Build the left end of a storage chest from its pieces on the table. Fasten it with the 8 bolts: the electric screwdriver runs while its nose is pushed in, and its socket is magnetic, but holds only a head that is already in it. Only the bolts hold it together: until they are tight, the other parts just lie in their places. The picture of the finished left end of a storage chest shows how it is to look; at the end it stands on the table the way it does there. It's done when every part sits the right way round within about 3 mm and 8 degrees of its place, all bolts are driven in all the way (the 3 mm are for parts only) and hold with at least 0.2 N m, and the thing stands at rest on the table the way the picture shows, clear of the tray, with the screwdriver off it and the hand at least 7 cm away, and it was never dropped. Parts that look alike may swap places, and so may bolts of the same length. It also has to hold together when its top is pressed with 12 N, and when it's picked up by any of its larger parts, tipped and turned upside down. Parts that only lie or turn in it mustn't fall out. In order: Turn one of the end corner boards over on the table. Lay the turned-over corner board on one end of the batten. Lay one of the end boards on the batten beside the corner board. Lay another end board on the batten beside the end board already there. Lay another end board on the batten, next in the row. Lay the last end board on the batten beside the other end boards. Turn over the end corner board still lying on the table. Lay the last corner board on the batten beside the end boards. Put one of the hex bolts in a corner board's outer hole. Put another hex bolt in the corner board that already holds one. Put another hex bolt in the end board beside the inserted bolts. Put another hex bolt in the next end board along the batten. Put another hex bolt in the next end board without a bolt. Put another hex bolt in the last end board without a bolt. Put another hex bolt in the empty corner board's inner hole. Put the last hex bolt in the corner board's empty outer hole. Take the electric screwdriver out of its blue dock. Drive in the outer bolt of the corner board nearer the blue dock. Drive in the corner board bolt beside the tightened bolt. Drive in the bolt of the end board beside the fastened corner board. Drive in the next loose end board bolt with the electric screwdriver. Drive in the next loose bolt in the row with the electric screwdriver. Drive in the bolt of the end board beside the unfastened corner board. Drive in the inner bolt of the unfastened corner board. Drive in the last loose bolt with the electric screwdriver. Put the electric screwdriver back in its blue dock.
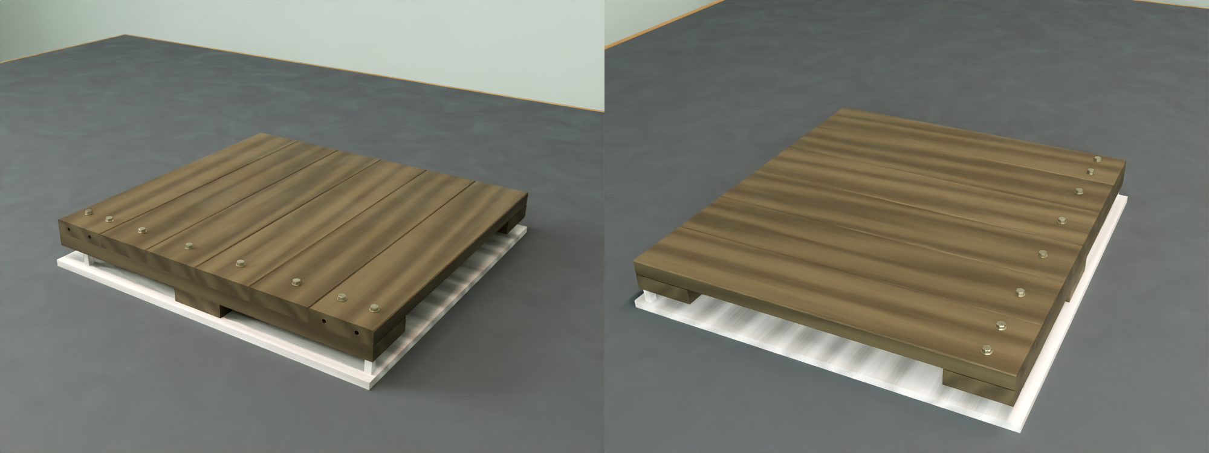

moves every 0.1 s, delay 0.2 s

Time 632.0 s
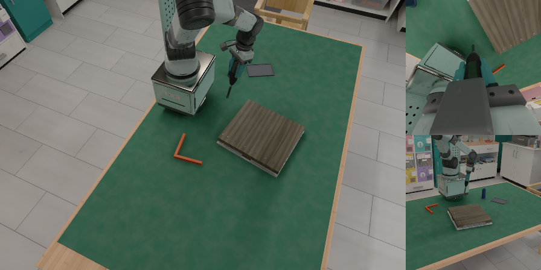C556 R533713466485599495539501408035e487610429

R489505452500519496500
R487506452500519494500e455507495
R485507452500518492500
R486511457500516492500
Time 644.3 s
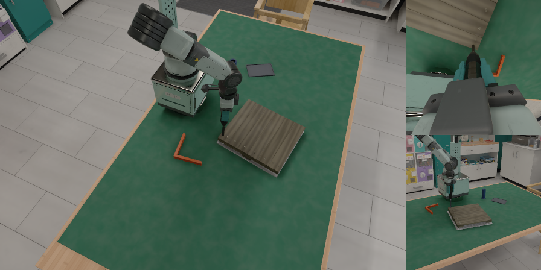C556 R523731431500600500493500400034e463618420

hold
hold
hold
hold
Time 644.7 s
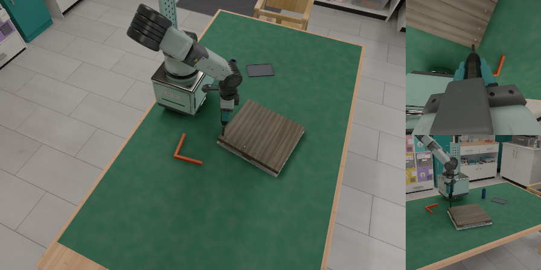C556 R523730431499600500493500400034e463618420

hold
hold
hold
hold
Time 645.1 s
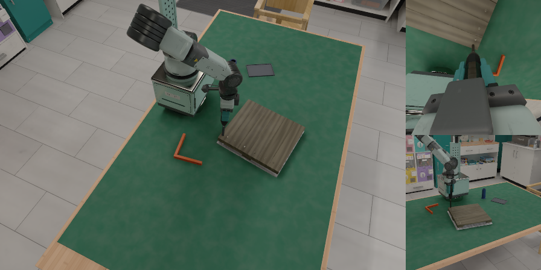C556 R523730431499600500493500400034e463618420

hold
hold
hold
hold
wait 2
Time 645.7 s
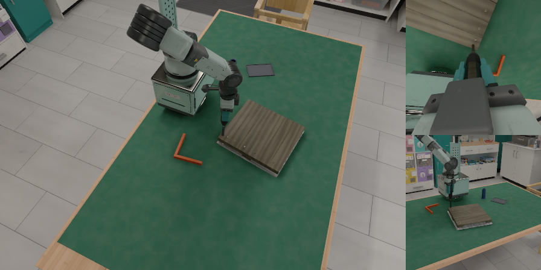C556 R523730431499600500493500400034e463618420

hold
hold
hold
hold
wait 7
